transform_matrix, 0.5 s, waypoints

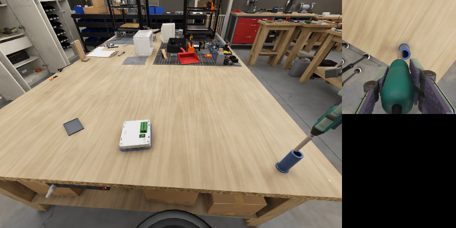R 550 -446 276, 0 4 -100, 49 -87 -4, 33. Base. Camera 240 4 566, 75 3 -66, 5 -100 0
matrix: 0.873 0.487 0.002 0.550 0.487 -0.872 0.044 -0.446 0.023 -0.038 -0.999 0.276; gripper: 0.033
base: 0.000 0.000 0.000

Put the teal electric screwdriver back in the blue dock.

matrix: 0.872 0.489 0.002 0.549 0.488 -0.872 0.035 -0.462 0.019 -0.030 -0.999 0.271; gripper: 0.000
